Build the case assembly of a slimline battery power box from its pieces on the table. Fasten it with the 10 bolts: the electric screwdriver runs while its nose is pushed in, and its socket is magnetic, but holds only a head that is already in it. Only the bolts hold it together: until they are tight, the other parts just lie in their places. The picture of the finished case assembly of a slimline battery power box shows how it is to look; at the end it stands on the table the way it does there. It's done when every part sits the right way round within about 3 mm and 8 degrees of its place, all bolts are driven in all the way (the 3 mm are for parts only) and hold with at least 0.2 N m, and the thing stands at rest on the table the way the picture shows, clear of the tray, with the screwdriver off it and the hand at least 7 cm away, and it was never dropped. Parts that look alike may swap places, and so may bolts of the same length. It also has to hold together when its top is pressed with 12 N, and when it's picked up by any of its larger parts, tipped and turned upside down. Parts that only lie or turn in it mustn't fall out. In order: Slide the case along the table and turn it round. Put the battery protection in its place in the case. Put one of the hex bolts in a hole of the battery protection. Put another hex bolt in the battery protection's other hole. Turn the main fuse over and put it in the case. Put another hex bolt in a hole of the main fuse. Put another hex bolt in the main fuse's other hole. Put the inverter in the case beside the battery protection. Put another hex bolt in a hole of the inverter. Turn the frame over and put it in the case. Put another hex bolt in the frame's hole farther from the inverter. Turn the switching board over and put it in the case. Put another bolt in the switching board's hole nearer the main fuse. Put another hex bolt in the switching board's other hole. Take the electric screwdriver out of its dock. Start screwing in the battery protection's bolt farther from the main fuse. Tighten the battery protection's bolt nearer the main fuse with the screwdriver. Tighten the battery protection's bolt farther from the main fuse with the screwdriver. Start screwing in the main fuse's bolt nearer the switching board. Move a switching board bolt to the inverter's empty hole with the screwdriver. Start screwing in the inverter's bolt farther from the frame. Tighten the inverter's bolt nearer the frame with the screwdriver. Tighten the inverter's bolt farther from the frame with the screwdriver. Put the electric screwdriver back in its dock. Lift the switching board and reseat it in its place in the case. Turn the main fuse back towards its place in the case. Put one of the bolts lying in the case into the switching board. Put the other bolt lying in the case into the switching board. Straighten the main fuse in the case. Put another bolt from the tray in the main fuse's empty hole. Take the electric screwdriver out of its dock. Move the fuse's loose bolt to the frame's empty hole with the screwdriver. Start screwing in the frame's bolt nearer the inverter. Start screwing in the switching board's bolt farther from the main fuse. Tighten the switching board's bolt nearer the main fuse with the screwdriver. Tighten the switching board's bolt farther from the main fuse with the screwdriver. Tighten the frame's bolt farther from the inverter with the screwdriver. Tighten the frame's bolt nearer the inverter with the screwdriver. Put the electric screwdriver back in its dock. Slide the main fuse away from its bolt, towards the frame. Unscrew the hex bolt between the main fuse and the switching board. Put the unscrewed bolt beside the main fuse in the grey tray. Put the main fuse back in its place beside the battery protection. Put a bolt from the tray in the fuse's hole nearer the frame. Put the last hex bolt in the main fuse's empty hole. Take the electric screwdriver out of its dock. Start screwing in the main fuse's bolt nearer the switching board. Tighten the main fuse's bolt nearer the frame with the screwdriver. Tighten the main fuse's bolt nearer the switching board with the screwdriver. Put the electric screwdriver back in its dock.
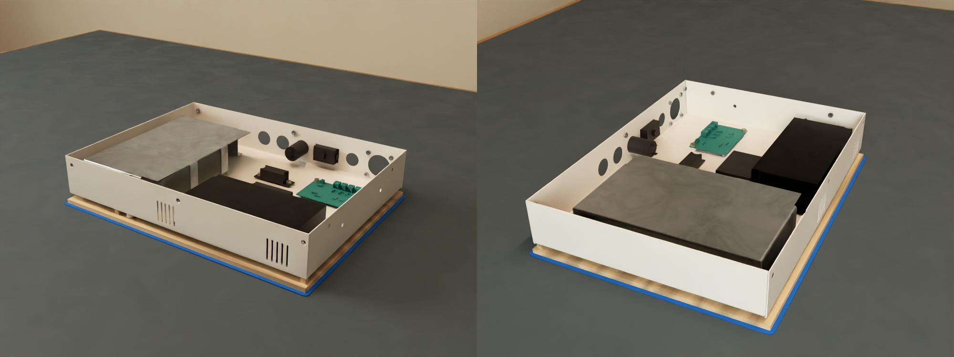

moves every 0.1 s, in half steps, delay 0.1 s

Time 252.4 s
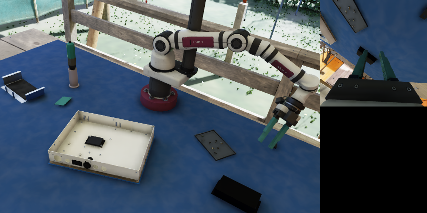C536 R613671442454580461589542481036

R571494569470508480500
R571494572471508479500
R568496574474510478500
R562504575475508477500
R554526569478506476500
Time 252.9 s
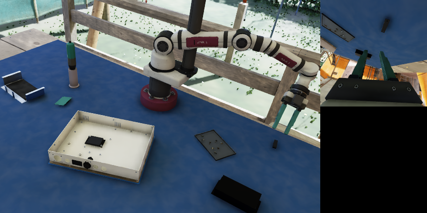C536 R632669462463574443592518464036

R540548557482506480500
R523560534491504489500
R509560511496500495500
R500546497
R496528492
